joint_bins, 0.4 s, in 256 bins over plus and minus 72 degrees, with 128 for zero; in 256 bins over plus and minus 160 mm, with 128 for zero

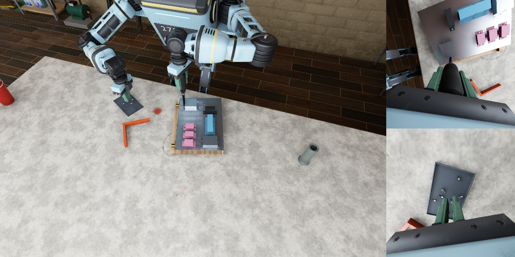R joints 84 36 -66 109 64 -101 154, 466 -162 40, 0 -1 -100, -100 -1 0, 10. L joints 121 38 -85 119 -86 95 -22, 424 138 187, 1 1 -100, 97 -23 1, 37. Torso joints 384. Base. Camera 1093 458 857, -55 -23 -81, -34 94 -3

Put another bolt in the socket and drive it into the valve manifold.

128 128 128 128 128 128 128 23 128 128 128 127 127 128 127 63 128 128 128 128
